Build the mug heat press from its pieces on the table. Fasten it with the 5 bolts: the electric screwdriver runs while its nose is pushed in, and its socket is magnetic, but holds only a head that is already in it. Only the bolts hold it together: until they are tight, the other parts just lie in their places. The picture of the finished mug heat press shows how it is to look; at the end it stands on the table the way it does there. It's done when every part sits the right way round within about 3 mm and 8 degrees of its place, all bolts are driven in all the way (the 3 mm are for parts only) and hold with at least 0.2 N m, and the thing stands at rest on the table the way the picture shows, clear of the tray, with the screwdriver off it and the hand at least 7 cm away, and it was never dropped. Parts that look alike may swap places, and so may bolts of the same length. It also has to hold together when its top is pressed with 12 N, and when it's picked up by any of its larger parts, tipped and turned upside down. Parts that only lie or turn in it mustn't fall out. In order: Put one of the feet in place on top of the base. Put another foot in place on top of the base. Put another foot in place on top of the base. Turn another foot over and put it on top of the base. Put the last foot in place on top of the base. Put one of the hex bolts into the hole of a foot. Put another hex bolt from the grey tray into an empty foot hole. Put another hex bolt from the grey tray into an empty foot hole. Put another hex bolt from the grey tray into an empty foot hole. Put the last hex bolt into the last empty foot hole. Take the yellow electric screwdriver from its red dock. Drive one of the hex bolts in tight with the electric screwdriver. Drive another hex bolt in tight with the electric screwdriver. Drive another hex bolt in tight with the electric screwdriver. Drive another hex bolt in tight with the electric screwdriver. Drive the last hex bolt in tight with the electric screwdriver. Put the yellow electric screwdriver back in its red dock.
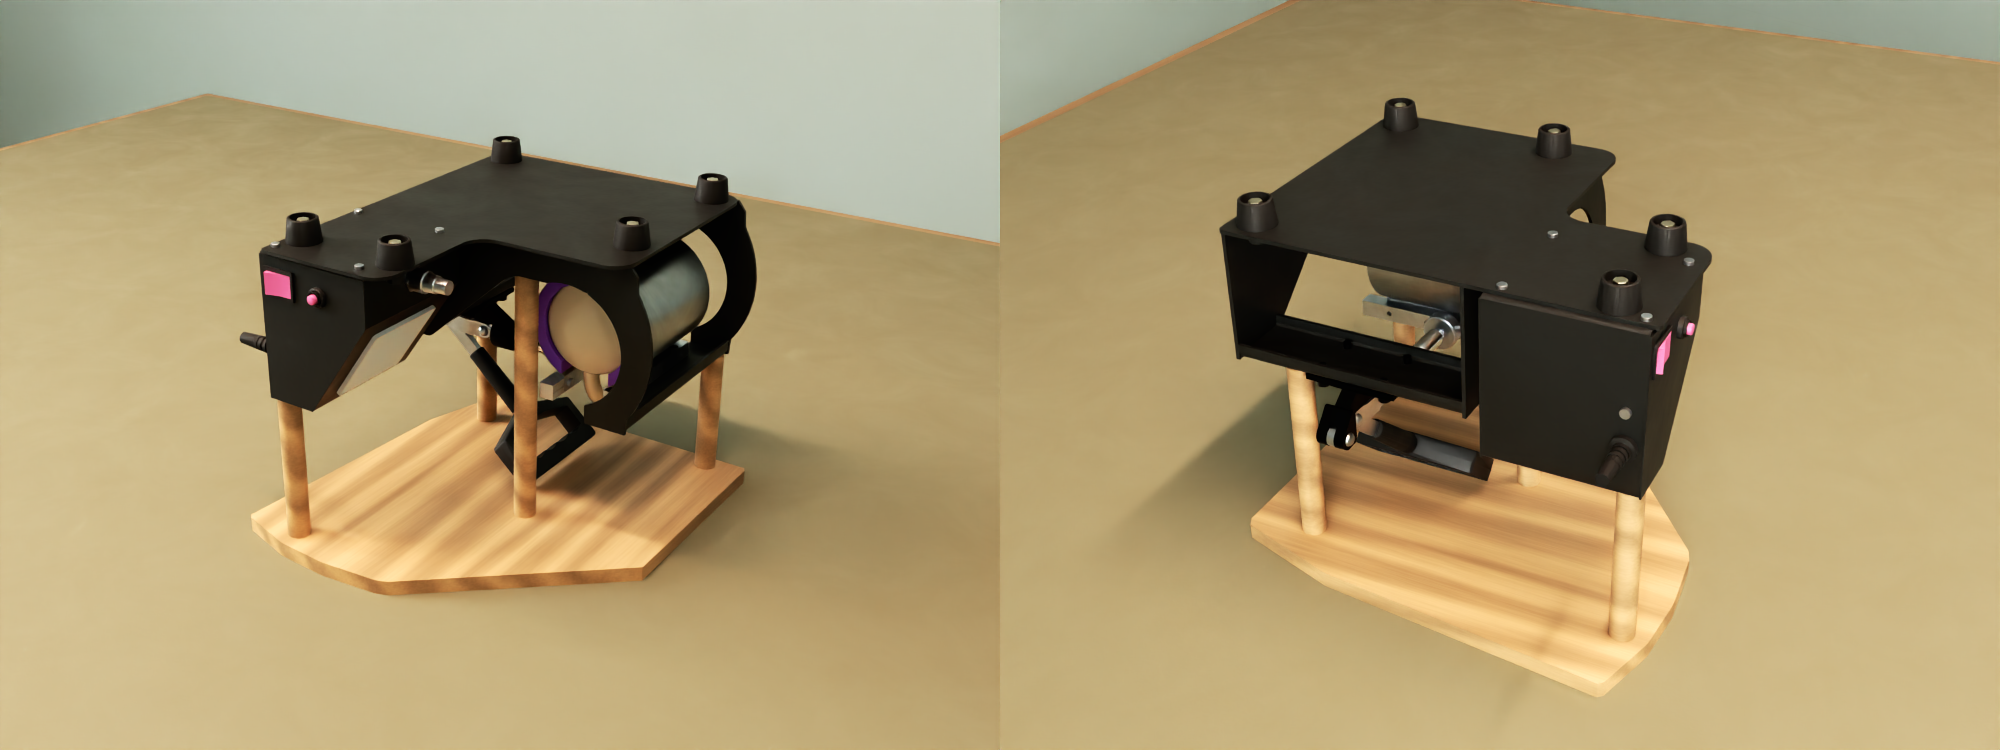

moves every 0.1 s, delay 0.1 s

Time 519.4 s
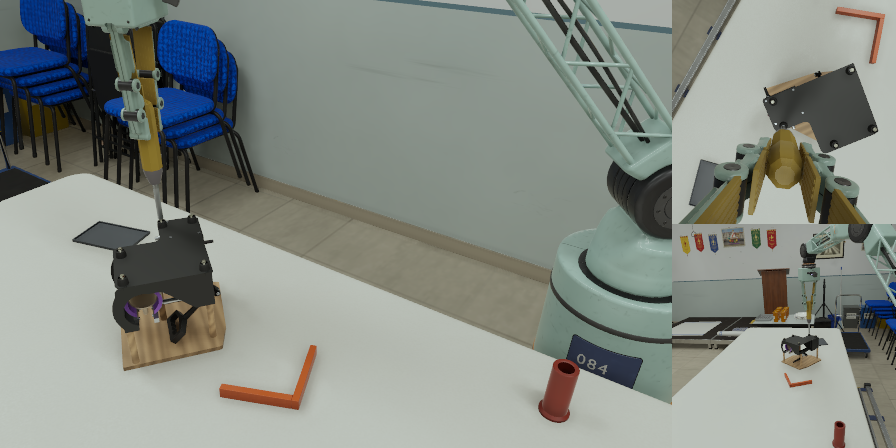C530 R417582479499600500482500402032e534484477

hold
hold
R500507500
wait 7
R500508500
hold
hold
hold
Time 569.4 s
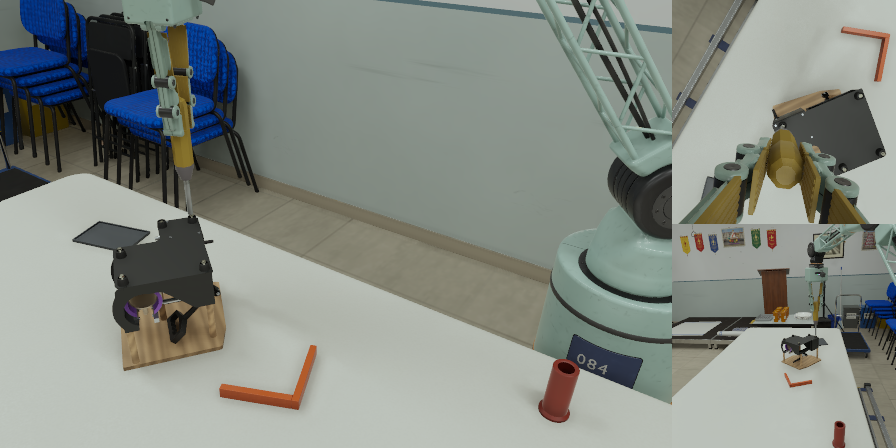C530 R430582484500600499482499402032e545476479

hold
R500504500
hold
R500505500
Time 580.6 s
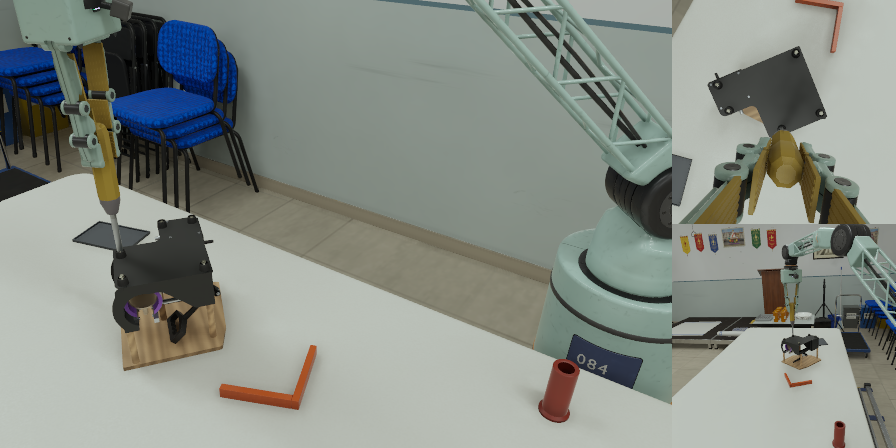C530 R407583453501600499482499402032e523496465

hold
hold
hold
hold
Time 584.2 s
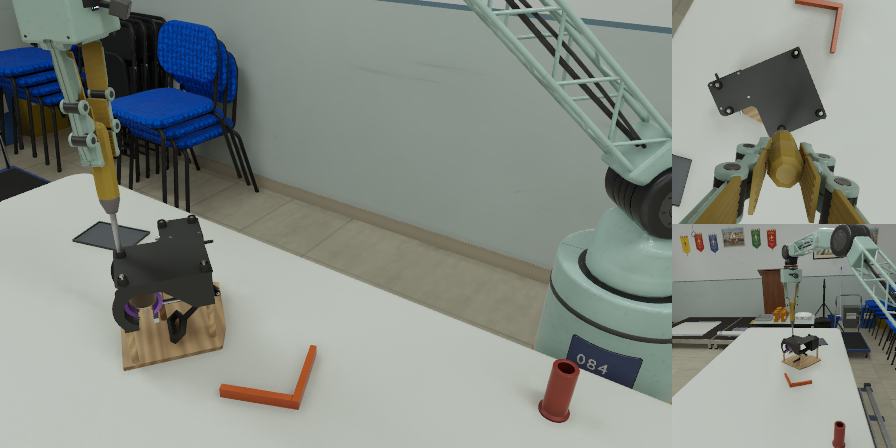C530 R407581453502600498482498402032e523496465

R505480473
R507491464
R507499463
R506501469
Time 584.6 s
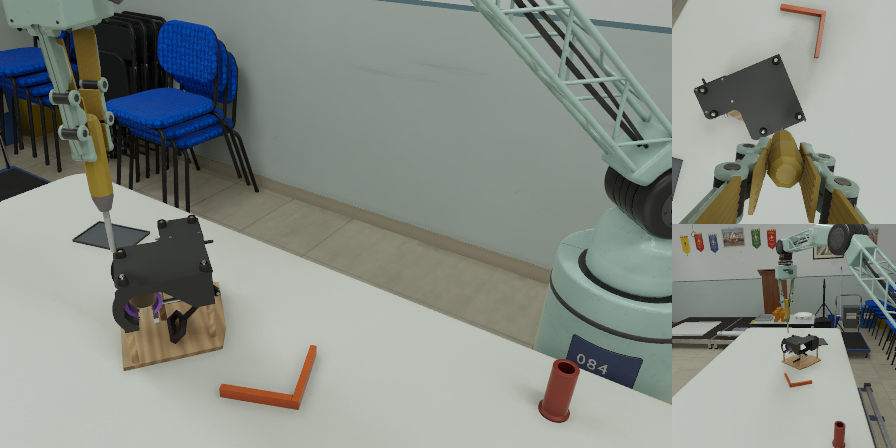C530 R409577439501600499481499402032e525494458

R505500480
R502499492
hold
R500499501
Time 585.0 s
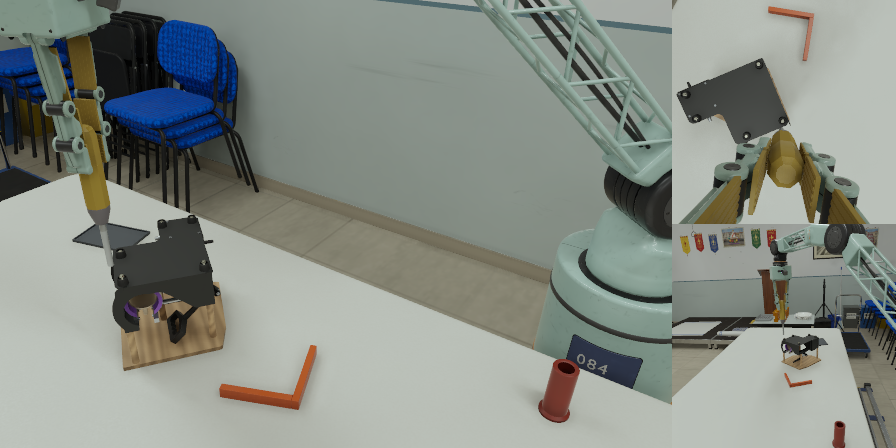C530 R410577434501600498482499402032e526494455

hold
hold
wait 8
R501499500
R503500499500500499500
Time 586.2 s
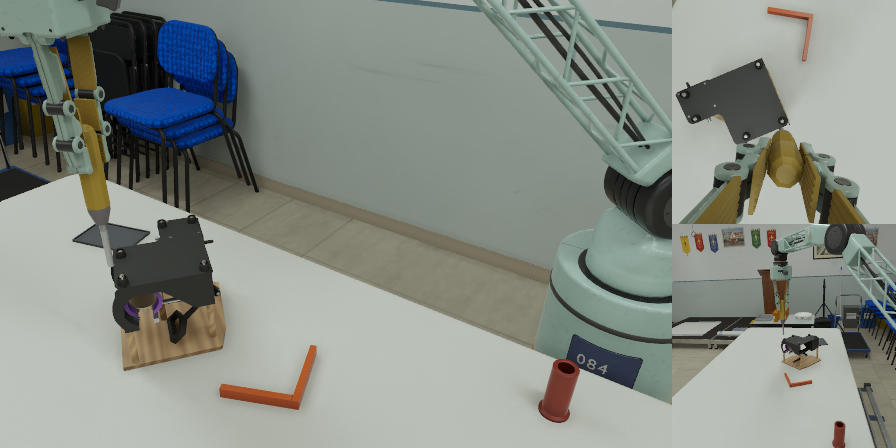C530 R410577434501600498482498402032e526494455

R504501499
R504501498
R504501499
R504501499
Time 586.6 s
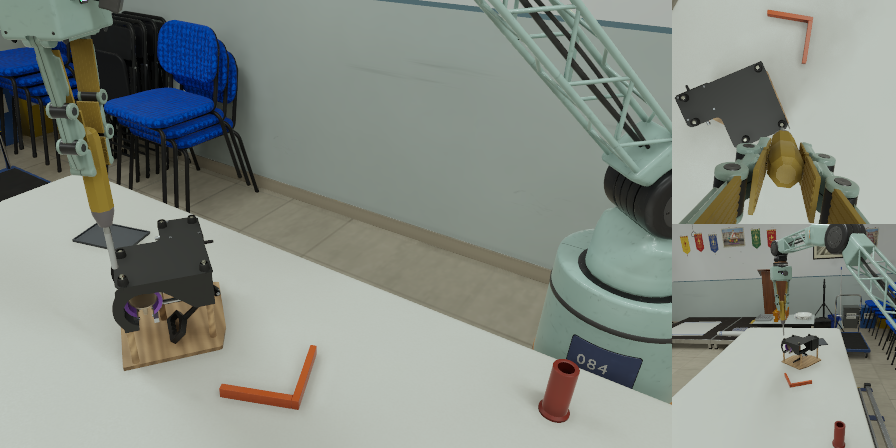C530 R412578434502600498482499402032e527493455

R504502499
R504502499
R503503499
R502503499
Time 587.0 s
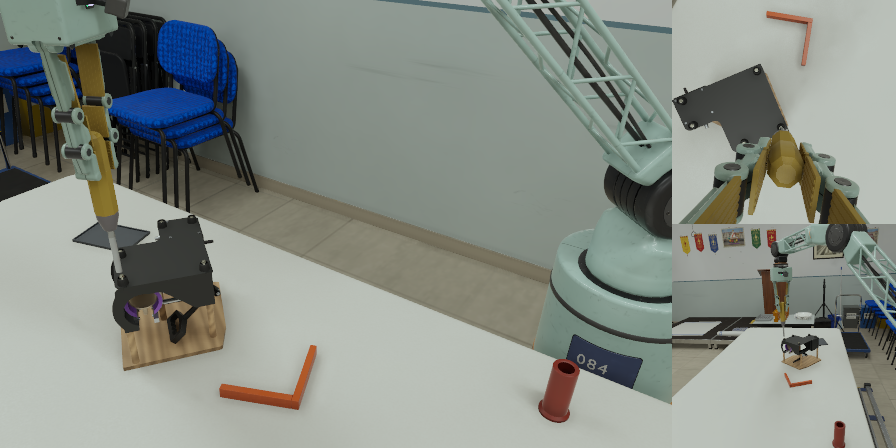C530 R413579433502600498482499402032e528492455

R501503500
R500503500
R500503500
R500503500
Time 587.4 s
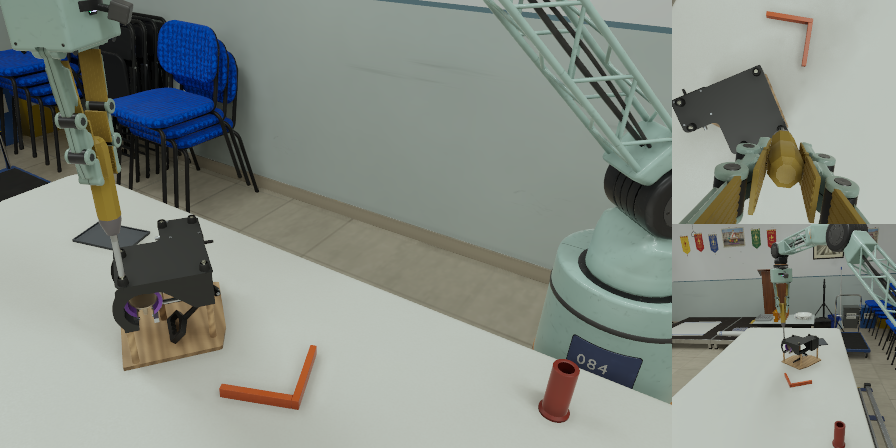C530 R414581433502600498482499402032e528491455

R500505500
R500506500
R500506500
R500506500
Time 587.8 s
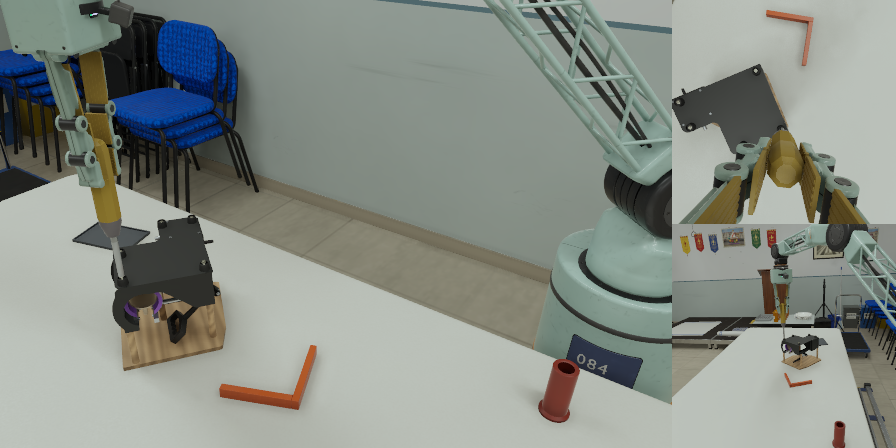C530 R414582433502600498482499402032e529491455

hold
R501506500
hold
hold
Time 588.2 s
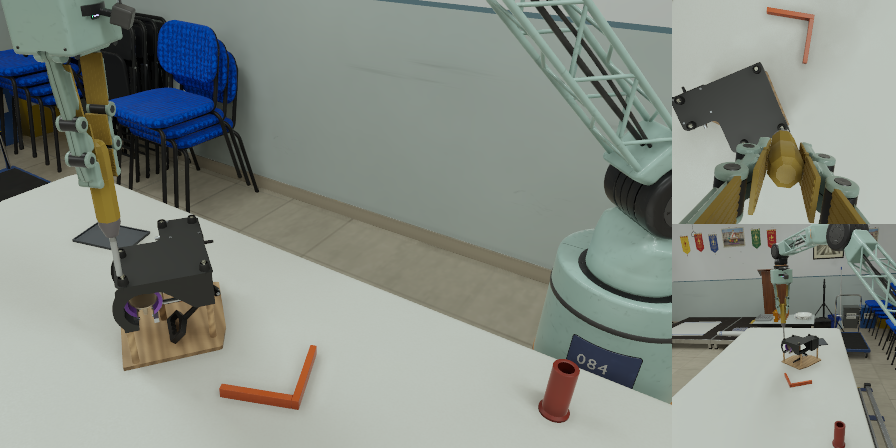C530 R414582433501600499482499402032e529491455

R500506500
hold
hold
hold
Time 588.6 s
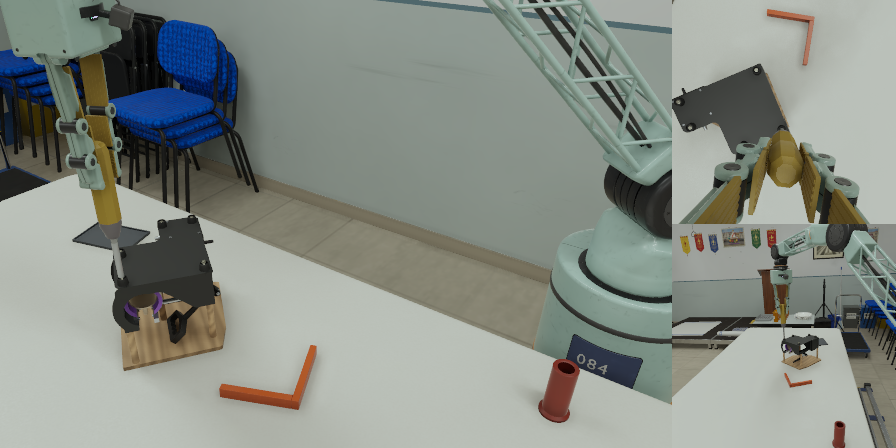C530 R414583433502600499482499402032e528492455

hold
R500505499
hold
hold
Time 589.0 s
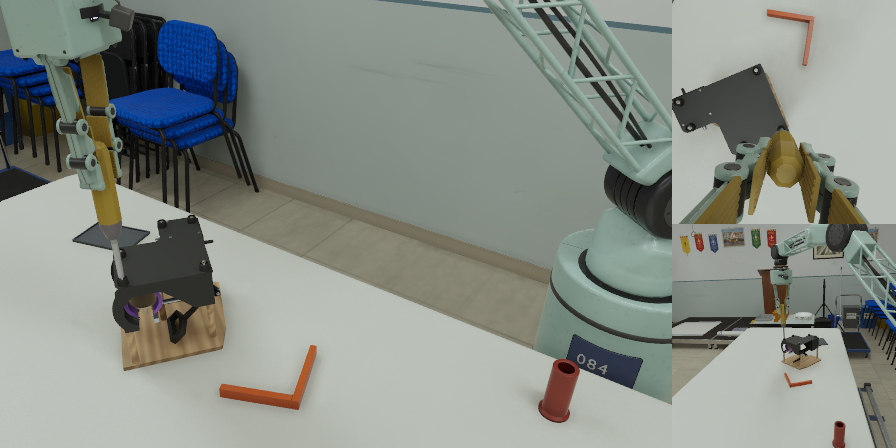C530 R414583433502600499482499402032e528492455

R500504500
hold
hold
hold
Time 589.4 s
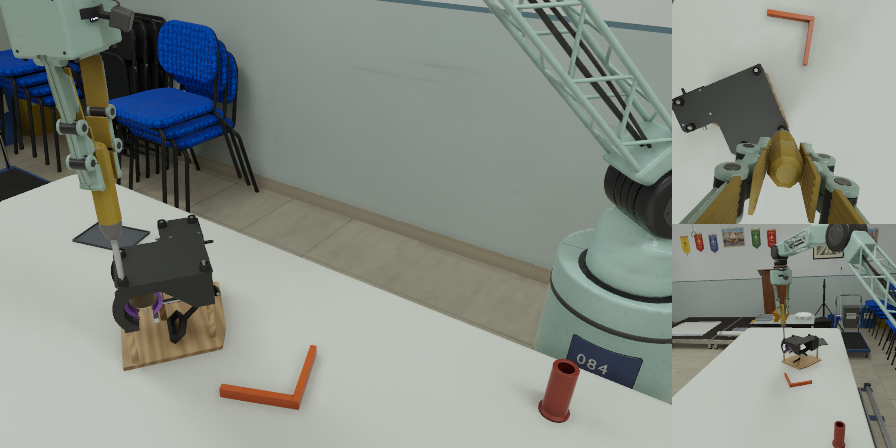C530 R414583433502600499482499402032e528492455

hold
hold
R500505499
hold
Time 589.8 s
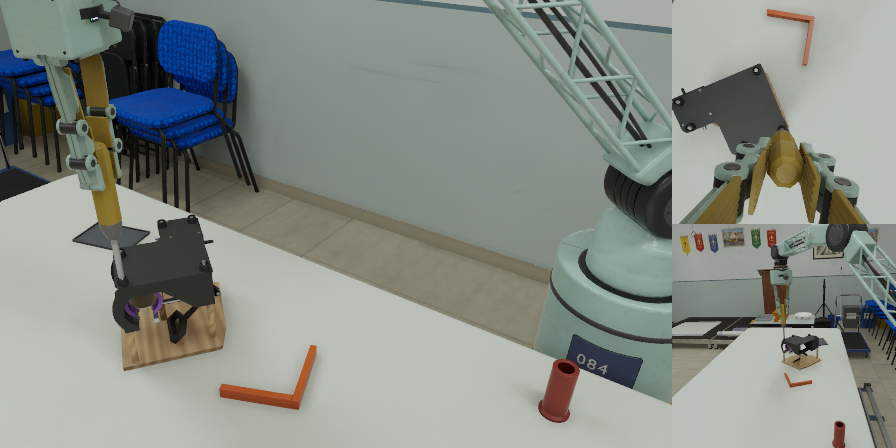C530 R414583433502600499482499402032e528492455

hold
R501504500
hold
R500504500
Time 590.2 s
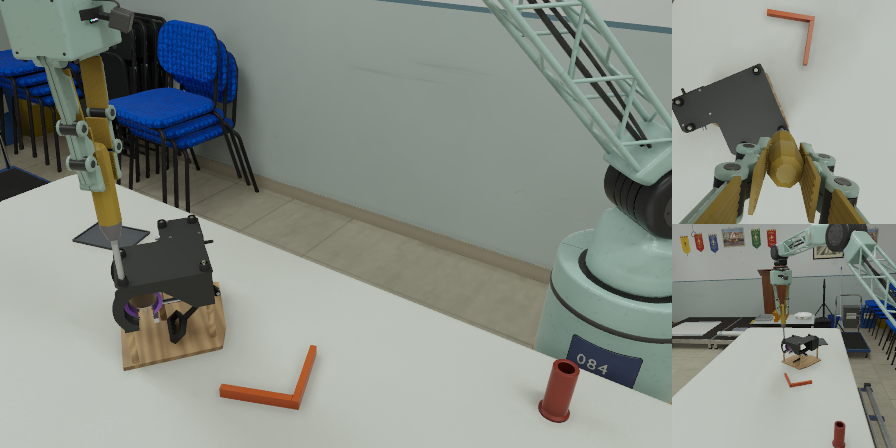C530 R414583433502600499482499402032e529491455

hold
hold
hold
hold
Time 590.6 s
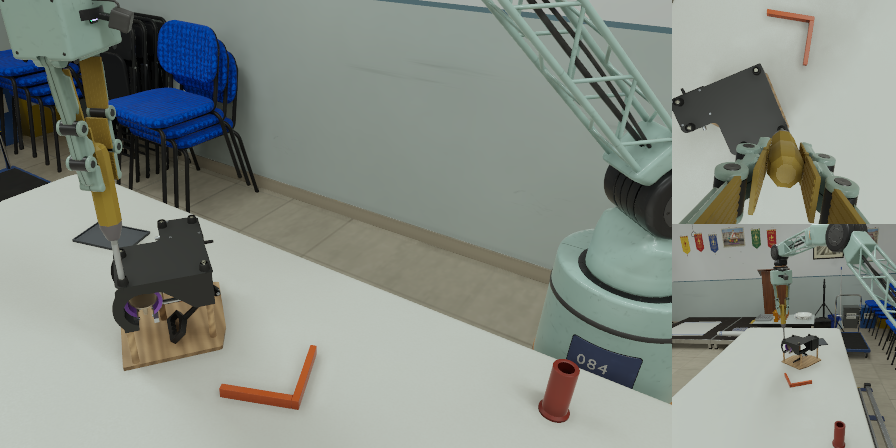C530 R414583433502600499482499402032e528492455

hold
R500505500
hold
hold
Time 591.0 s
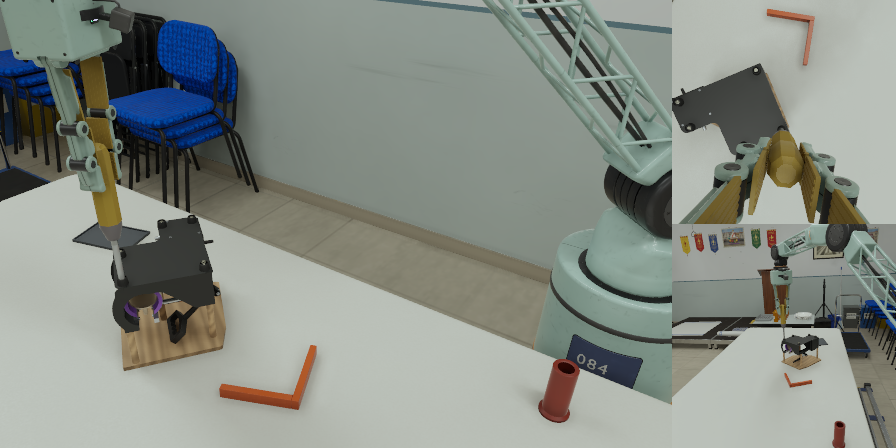C530 R414584433502600499482499402032e528492455

hold
hold
hold
hold
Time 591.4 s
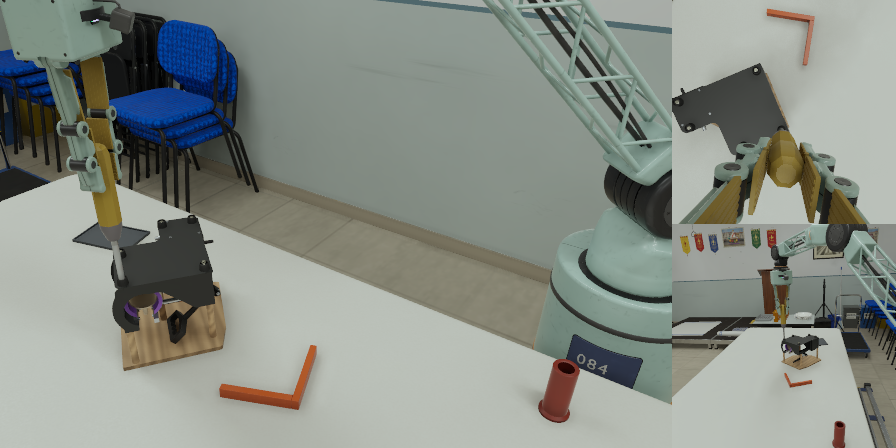C530 R414584433502600499482499402032e528492455

hold
hold
R500505500
hold
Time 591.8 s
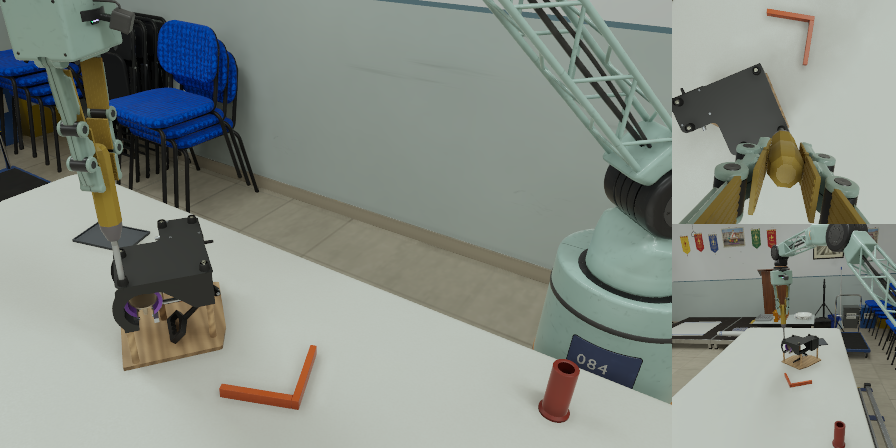C530 R414584433502600499482499402032e528492455

hold
hold
hold
hold
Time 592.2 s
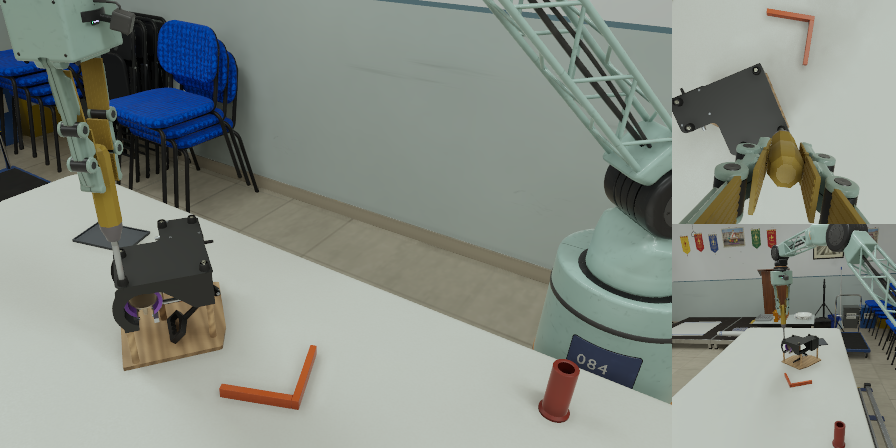C530 R414584433502600498482499402032e528492455

hold
hold
R500504499
hold
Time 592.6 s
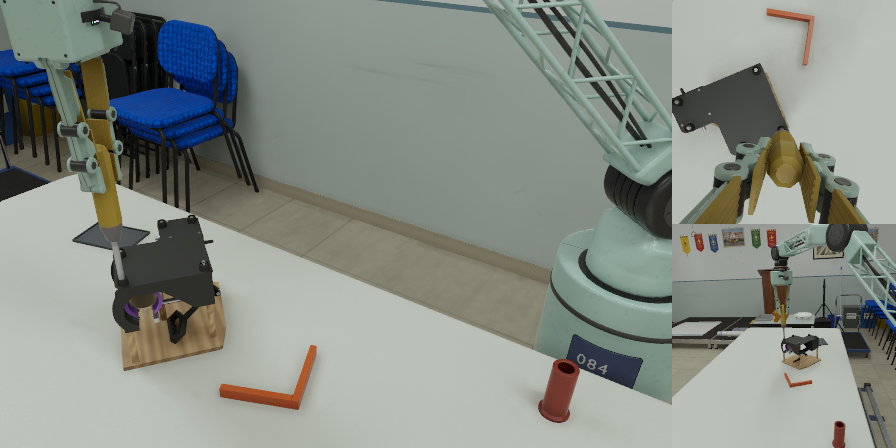C530 R414584433502600498482499402032e528492455

hold
R500504500
hold
hold
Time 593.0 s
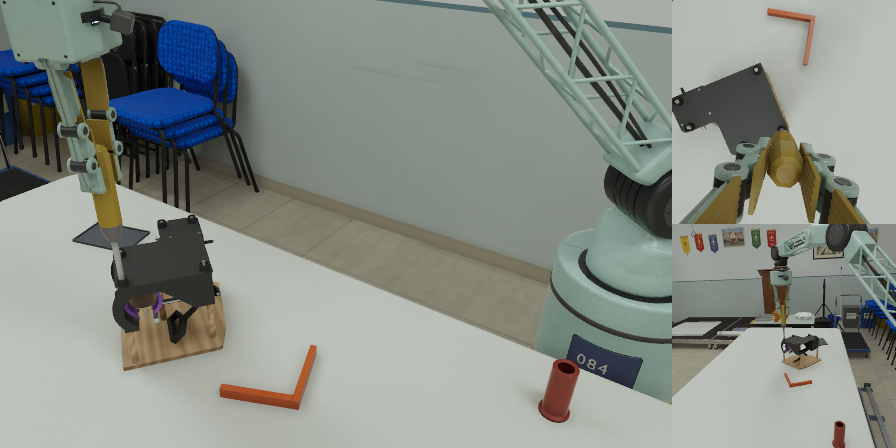C530 R414584433502600499482499402032e528492455

hold
hold
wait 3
R500505499
hold
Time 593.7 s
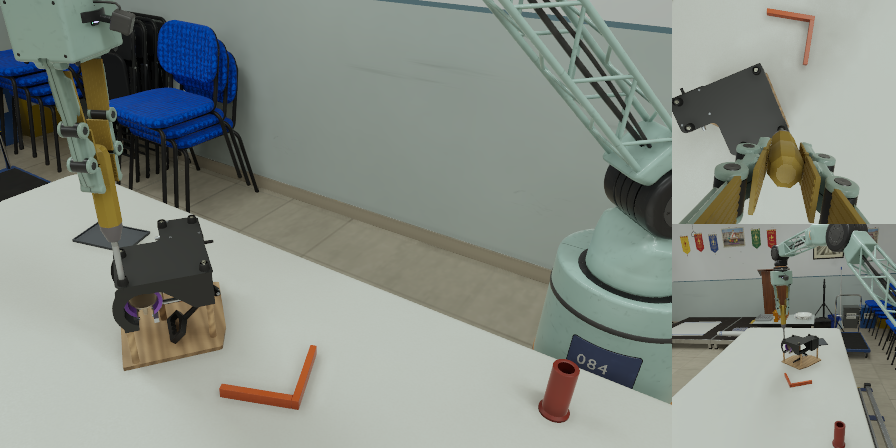C530 R414584433502600499482499402032e528492455

hold
R500504500
hold
hold
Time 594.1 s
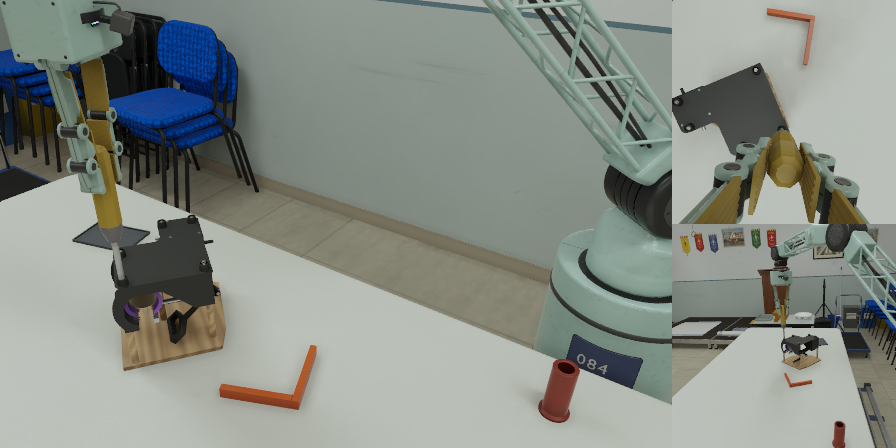C530 R414584433502600499482499402032e528492455

hold
R500499499
R500490500
R506483502
